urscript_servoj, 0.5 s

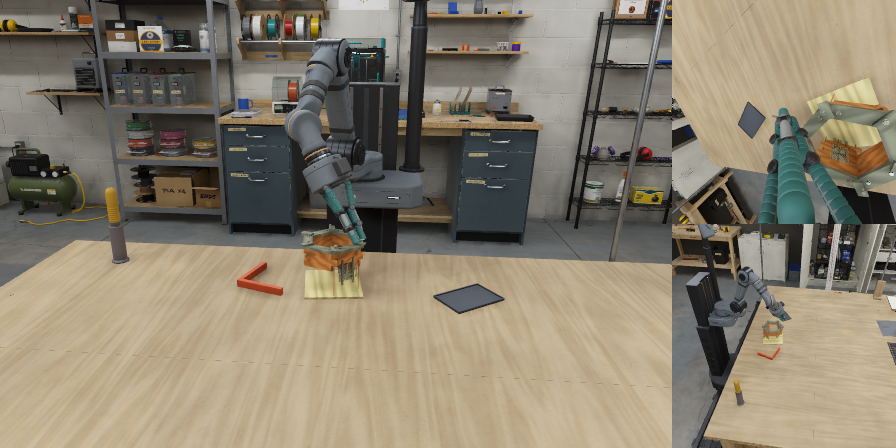R joints 17 -1 13 126 36 51 -87, 557 13 167, 28 47 -84, 38 -86 -35, 9. Torso joints 679. Base. Camera 1677 68 595, -94 -9 -33, -10 100 0
servoj([0.3051, -0.0199, 0.2251, 2.2060, 0.6319, 0.8904, -1.5154])
rq_move(238)
set_torso([0.679])
set_base([0.000, 0.000, 0.0000])

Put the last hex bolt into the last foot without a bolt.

servoj([0.4203, 0.1219, 0.2651, 2.2986, 0.7426, 1.0747, -1.1608])
rq_move(247)
